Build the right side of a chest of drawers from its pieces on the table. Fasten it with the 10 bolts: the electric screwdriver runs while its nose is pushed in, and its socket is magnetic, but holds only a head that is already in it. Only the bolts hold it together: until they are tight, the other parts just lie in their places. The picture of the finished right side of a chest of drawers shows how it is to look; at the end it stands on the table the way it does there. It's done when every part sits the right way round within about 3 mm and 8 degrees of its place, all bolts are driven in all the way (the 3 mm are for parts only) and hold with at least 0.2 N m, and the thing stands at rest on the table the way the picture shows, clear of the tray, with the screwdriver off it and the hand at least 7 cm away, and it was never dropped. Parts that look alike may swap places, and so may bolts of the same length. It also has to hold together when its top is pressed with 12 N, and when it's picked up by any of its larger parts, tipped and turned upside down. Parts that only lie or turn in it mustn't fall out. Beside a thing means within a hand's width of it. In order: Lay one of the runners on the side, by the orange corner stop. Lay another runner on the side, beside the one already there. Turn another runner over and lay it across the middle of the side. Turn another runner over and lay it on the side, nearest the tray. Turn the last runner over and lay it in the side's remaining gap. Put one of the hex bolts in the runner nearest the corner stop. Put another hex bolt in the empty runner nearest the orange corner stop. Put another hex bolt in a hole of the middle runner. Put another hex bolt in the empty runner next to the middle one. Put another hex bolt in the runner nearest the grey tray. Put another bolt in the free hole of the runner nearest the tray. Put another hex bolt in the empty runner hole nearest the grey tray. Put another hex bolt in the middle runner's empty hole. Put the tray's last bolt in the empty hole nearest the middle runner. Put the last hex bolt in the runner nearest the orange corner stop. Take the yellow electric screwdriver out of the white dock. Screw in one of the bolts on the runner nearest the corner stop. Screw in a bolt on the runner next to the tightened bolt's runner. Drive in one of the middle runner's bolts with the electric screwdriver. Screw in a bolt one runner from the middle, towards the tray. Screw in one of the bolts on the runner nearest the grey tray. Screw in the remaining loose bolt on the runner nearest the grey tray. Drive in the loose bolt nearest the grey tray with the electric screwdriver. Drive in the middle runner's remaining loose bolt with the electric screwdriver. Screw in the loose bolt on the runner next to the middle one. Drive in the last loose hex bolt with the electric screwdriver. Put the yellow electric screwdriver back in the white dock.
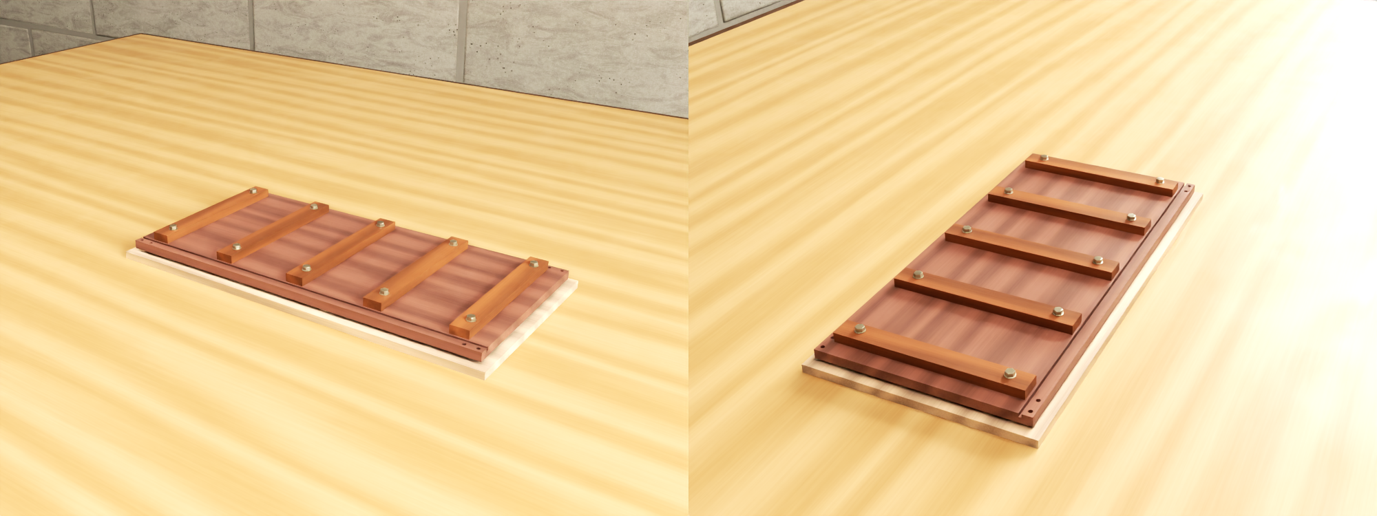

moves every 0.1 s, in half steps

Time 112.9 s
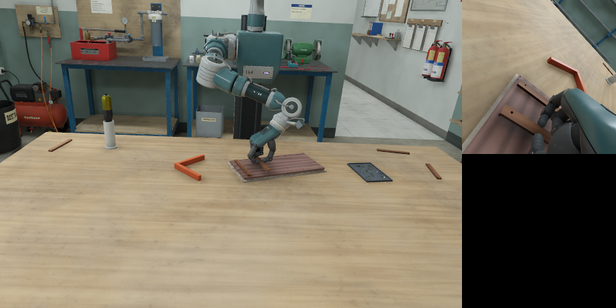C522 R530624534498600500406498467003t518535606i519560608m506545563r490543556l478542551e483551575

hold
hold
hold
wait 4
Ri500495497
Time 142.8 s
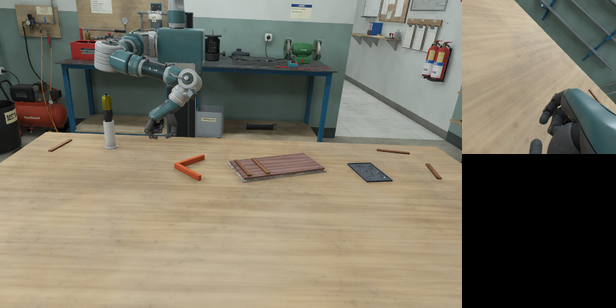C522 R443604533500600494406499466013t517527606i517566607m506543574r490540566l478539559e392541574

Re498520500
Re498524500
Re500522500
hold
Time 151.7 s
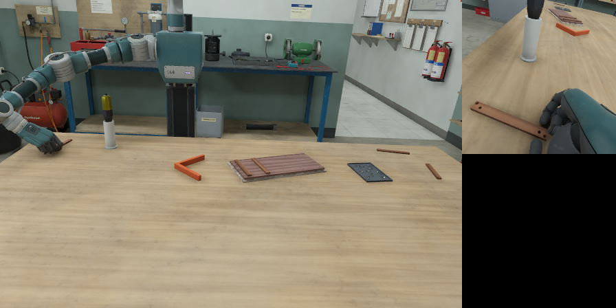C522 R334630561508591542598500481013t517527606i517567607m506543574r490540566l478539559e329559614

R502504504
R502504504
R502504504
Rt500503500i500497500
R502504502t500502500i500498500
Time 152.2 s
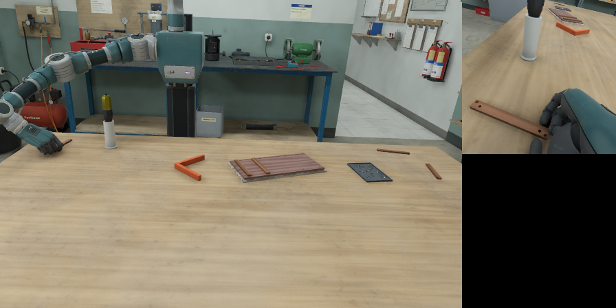C522 R334630561508591542598500481012t517527606i517566607m506543574r490540566l478539559e329560614

Rt500504499i501496499m500500497r500500497l501501498
R504504504t500506498i501495498
Rt500505499m500500497r500500497l501501497
R502502504t500504499m500500497r500500497
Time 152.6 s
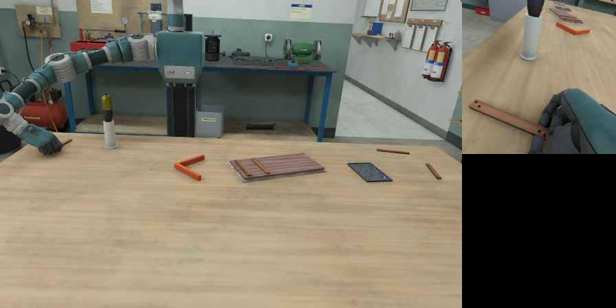C522 R334631561508591542598500481005t518533604i518561606m506543571r490541563l479540557e329560614

Rt500503500i500498500m500500497l500500498
R502502504i500497500m500500497r500500497l500500498
Rt499503500m500500497l500500498
R502504504t500504500i501496500m500500497r500501497l500501498
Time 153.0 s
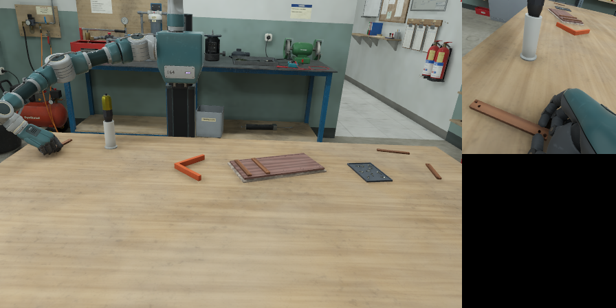C522 R334631561508591541598500481003t518534605i518560606m506543567r490540560l479540555e329560614

Rm500500497l500501498
Ri501496499m500500497r500501497l500501498
Rt499505499i500495499m500501498r500501498l500501498
hold
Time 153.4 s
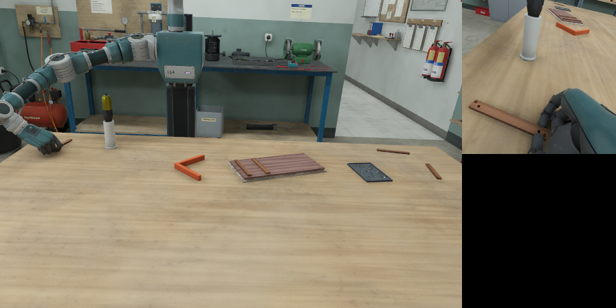C522 R334631561508591541598500481003t519534605i519560607m507544564r490542557l479541552e329560614

Rm500501499r500501499l500501499
Rt500505498r500501499
hold
Re513572515
hold
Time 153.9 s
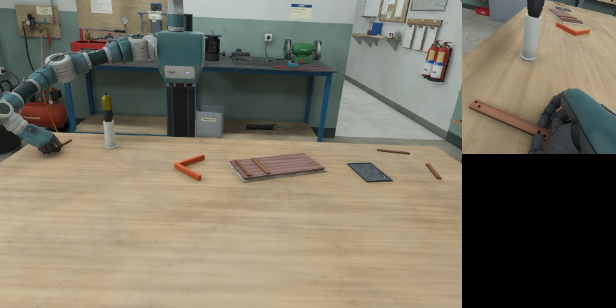C522 R334630561508591541598500481003t518534605i518559607m506545563r490543556l478542551e329562614

hold
R498500506500502502500
R500486506498502502500
R500470506492504505500
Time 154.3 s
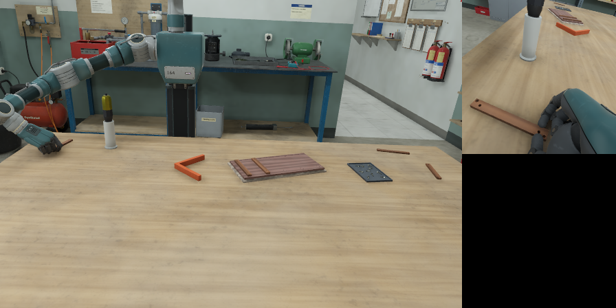C522 R334630561508591541598500481003t518534606i518560607m506545563r490543556l478542551e330568617

R503452508478506505500t500506498i501495498
R505444508466510508500
R505446508459514511500i501494497
R506452506455516513500
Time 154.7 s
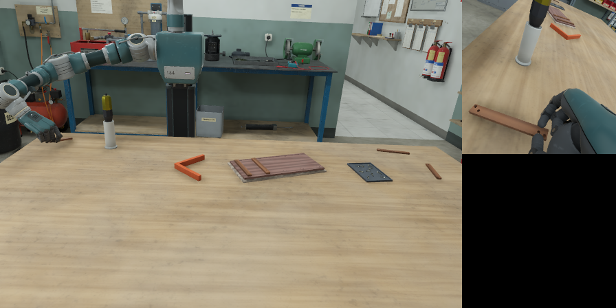C522 R334621561505598522597501474003t518534606i518560608m506545563r490543556l478542551e320561632

R506456504455514513500
R506456504455514513500
R508458505455514515500
R509460507455516517500
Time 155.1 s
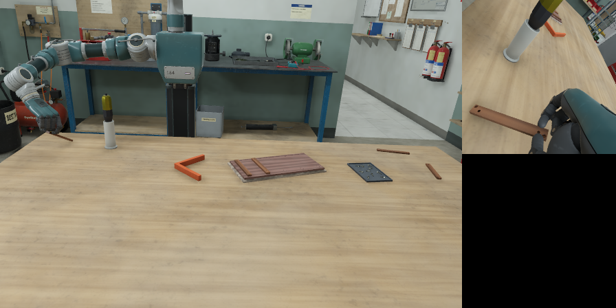C522 R335612560495599491594501465003t518534606i518560608m506545563r490543556l478542551e315547650

R508464505457516517500
R506470504457514519500
R506474502457514521500
R506476502457514521500
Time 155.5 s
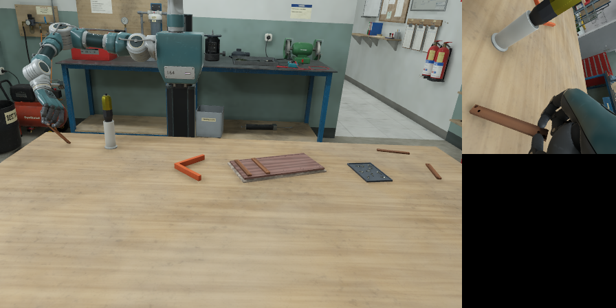C522 R335606560480591464589501455003t518534606i518559608m506545563r490543556l478542551e315532662

R506478502459516523500
R504482502461516523500
R504484502471512518500
R508490501479506511500
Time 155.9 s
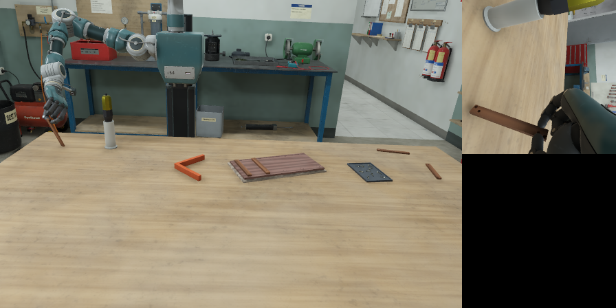C522 R335601560463575445584501446003t518534606i518559608m506545563r490543556l478542551e318517664

R512494499485502509500
R512498497487502509500
R508496497487504509500e517466457
R508496499481508511500
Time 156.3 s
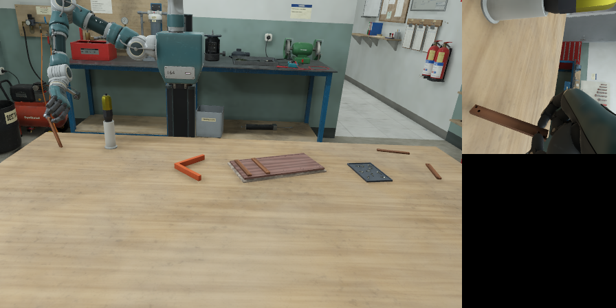C522 R336600559458567439583501444003t518534606i518559608m506545563r490543556l478542551e323504653

R510496501471510520500
R510498501466514526500
R508500501462514531500
R508504501464514530500
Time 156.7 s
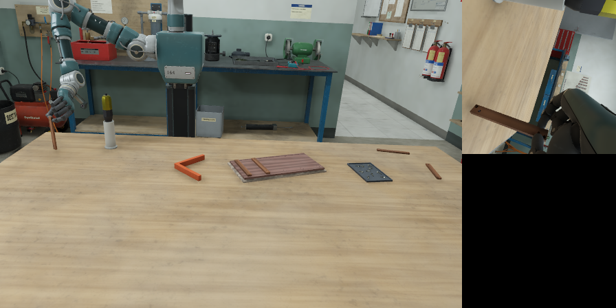C522 R337599558444545431578501437003t518534606i518559607m506545563r490543556l478542551e324505644

R508510501464514530500
R508512501468514528500
R506514502476510524500
R504514502485506515500
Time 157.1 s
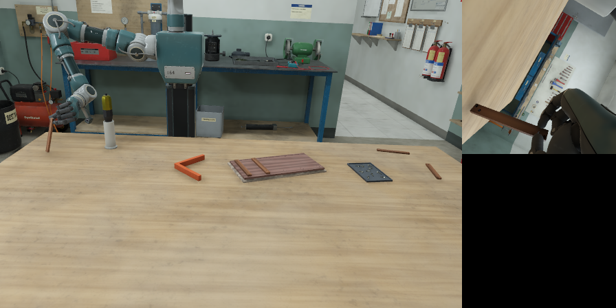C522 R338600558432521429572500431003t518534606i518559607m506545563r490543556l478542551e317525646

R502516502493504509500
R502512502
hold
hold
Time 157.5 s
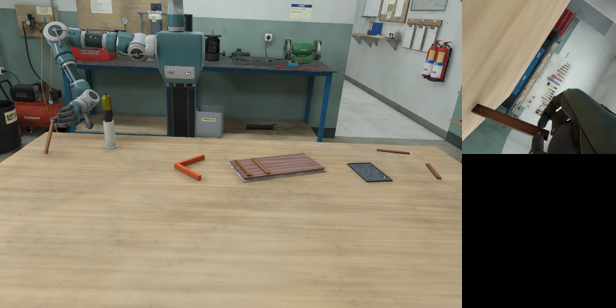C522 R338603559429513430570501429003t517534606i518559607m506545563r490543556l478542551e315533649

hold
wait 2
Ri501495498
Rt500502499i500498499
Rt500499500i500501500
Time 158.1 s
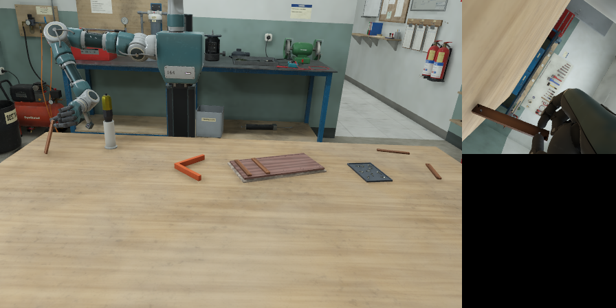C522 R338603559430514430570501429003t517534606i518559607m506545563r490543556l478542551e315533649

R507506508504500496500
R517510515509500491500
R526514522513498487500
R528516524515500485500m500499505r500500503l500498502
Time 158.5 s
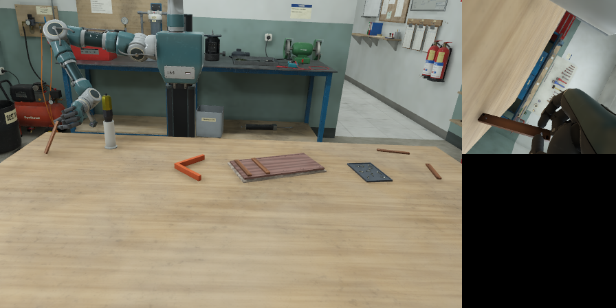C522 R341606562431523431571501430004t517533606i518560607m506545563r490543556l478542551e315531648

R526522524515500483500m500498507r500499504l500499503
R524526522515500483500m500498508r500498507l500499504
R522530523515500483500m500500506r500499504l500499503
R521530521515500485500m500501504r500501504l501497504
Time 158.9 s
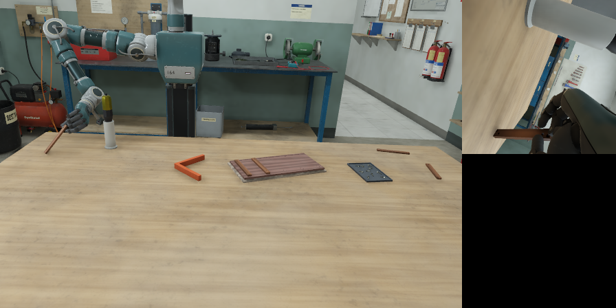C522 R345612566434538435571500429003t517533606i518560607m507543572r490541562l478540555e316529647

R519532521517500485500m500500502r500500502l501498503
R517534519517500485500m500500502r500500502l501499503
R515536515517500483500
R513538513515500483500r500499501
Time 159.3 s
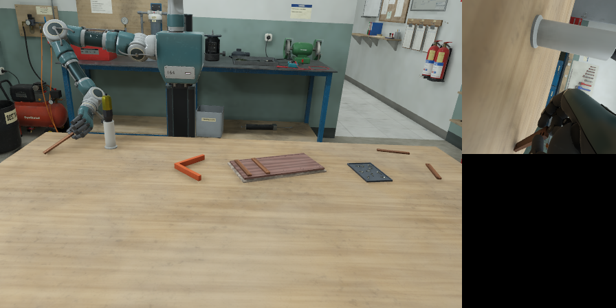C522 R348619569439552440571500429003t517533606i518560607m507543574r490541565l479539559e315531648

R511536509515500485500r500499501
R511538509515500485500
R508534505515500485500r500500501
R504532506513500485500t501499500i500502500r500500501
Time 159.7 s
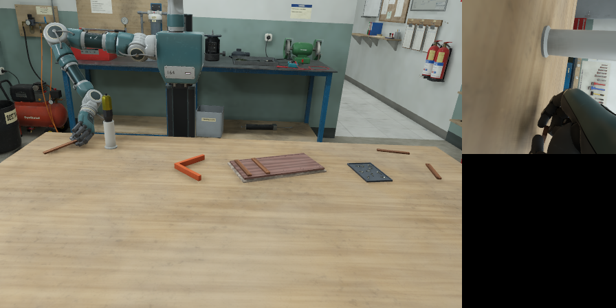C522 R350627571445564446571501429003t517533606i518560608m507543574r490540566l479539559e315534649

R504520502509500491500t500493502i499506500
R502508502504500496500t500494502i499506500
R502504502t501493502i499506501l500500501
Rt501495500i499505501
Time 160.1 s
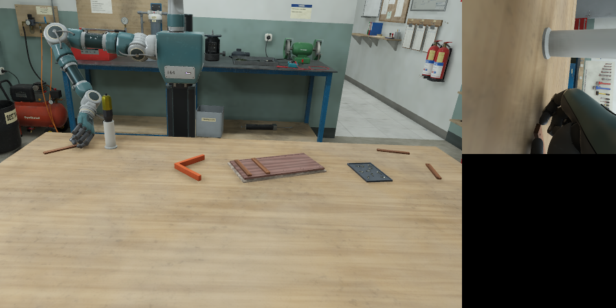C522 R350629571448567448571500429010t516529606i518565607m507543574r490540566l479539559e315534649

Rt502496500
Rt502497500
Rt502497501
Rt501501500i500499501r500500499l500501499
Rt501504499i500497499m500500497r500500497l500500498
Rt501506499i501495499l501500497
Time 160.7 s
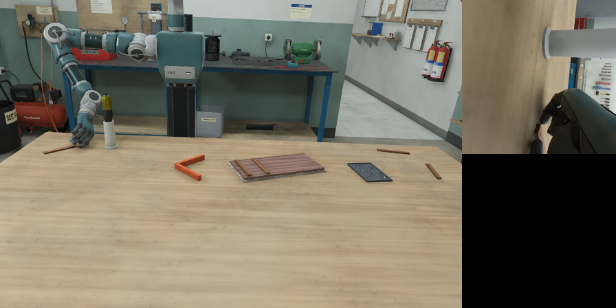C522 R350629571448567448571500429011t517528605i518566607m507543573r490541564l479539559e315534649

Rm500500497r500500497l501500497
Rm500500497r500500497
Rt501500501i500499501m500500497l500500497
Ri500501501m500500497r500500497
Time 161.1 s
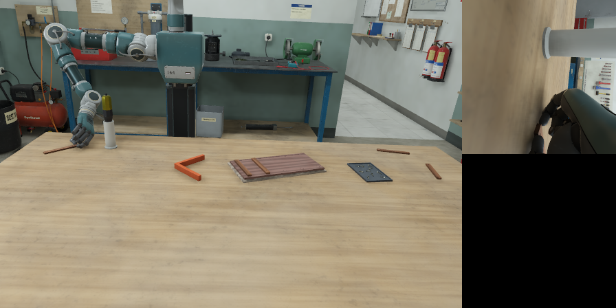C522 R350629571448567448571500429006t517532605i518563606m507543569r490540561l479539555e315534649

Rt500498501m500500497l500501498
Rt500497501i499502501m500501499r499501499l500501500
Rm500501501r499501501
Ri499502501m500500503r500500502l500500502
Rt501498501m500500503r500500502l500500502
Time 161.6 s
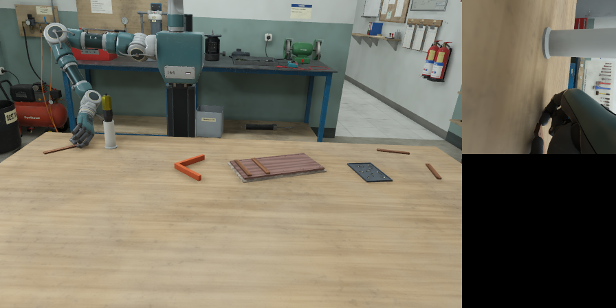C522 R350629571448567448571500429008t517530605i518563606m507544569r490541562l479540556e315534649

Rm500500503r500500502l500500502
Rt501498501i500502501r500500502l500500502
hold
Rm500500501
Rr500500501
Rm500500501
Rl500500501
hold
hold
Rm500500501
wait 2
R502494502
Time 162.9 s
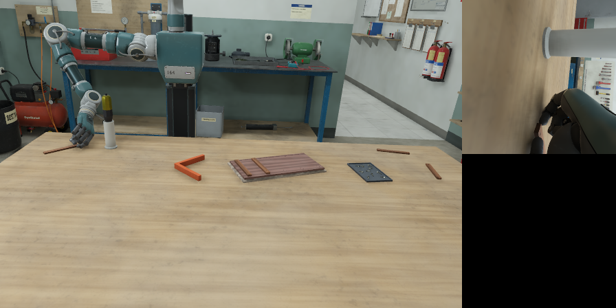C522 R350629571448567448571500429009t517530605i518564606m507544573r490541564l479540558e315534649

R502476500
R502448498i499502501
R502422498t500498501m500500501r500500502l500499501
R502408500t500499500
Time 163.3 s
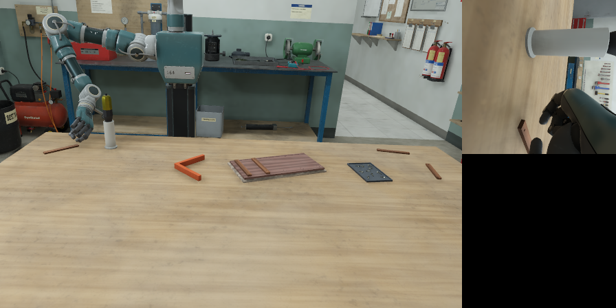C522 R350623571448567448571500429011t518529606i518566607m507544573r490541564l479540558e318521644

R502404502
R502412504
R502430502
R502454500
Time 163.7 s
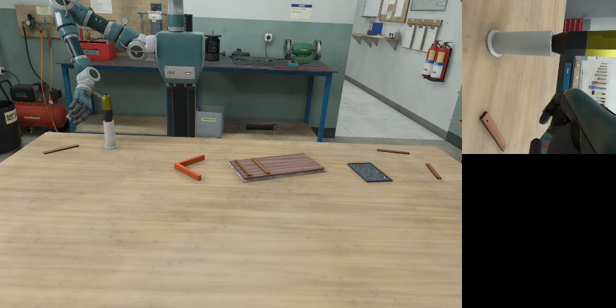C522 R350603571447567448571500429012t518528606i517566607m507544574r490541566l478539559e326500645

hold
hold
R502500502
hold
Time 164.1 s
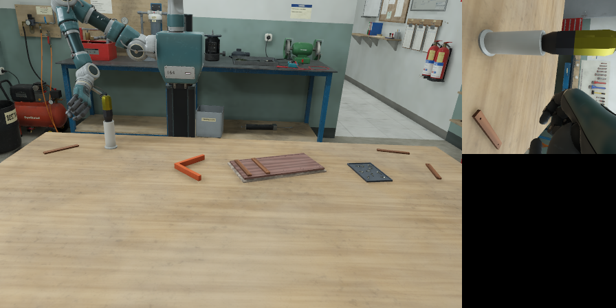C522 R350601571447567448571500429012t518528606i517566607m507544574r490541566l478539559e328497645

R502498502
hold
R502500498500498498500
R505500492501498492500
R507500485501496486500
